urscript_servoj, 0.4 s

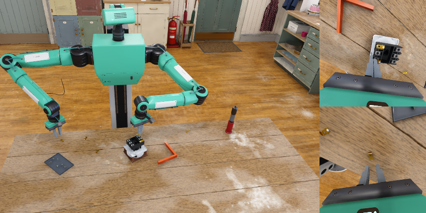R joints 71 86 -110 129 -118 61 10, 331 -415 37, -1 0 -100, 65 -76 0, 20. L joints 67 34 -80 115 -108 93 105, 481 93 140, 0 -3 -100, 44 -90 2, 0. Torso joints 654. Base. Camera 1636 -33 1166, -80 16 -58, 16 99 5
servoj([1.2351, 1.5034, -1.9219, 2.2468, -2.0616, 1.0712, 0.1697]) # right
rq_move(209) # right
servoj([1.1762, 0.5989, -1.4038, 2.0133, -1.8887, 1.6194, 1.8256]) # left
rq_move(255) # left
set_torso([0.654])
set_base([0.000, 0.000, 0.0000])

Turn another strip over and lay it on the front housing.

servoj([1.1742, 0.5835, -1.4092, 2.0025, -1.8937, 1.6196, 1.8214]) # left
rq_move(254) # left
set_base([0.000, 0.000, -0.0003])
